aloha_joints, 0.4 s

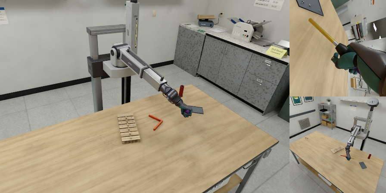R joints -9 79 179 35 -42 -89, 802 191 868, 45 -12 -89, 33 94 4, 0, tips 35 64 102, 19 31 73, 5 29 74, -9 26 68, -20 28 67. Torso joints 675. Base. Camera 1591 -749 1815, -69 47 -55, 53 85 6
[-0.162, 1.376, 0.179, 0.604, -0.726, -1.549, 0.00, 0.035, 0.064, 0.102, 0.019, 0.031, 0.073, 0.005, 0.029, 0.074, -0.009, 0.026, 0.068, -0.020, 0.028, 0.067, 0.675, 0.000, 0.000, 0.000]

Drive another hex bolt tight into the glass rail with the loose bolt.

[-0.237, 1.348, 0.223, 0.870, -0.713, -1.710, 0.00, 0.032, 0.067, 0.101, 0.019, 0.030, 0.069, 0.005, 0.029, 0.074, -0.008, 0.026, 0.065, -0.017, 0.029, 0.053, 0.675, 0.000, 0.000, 0.000]
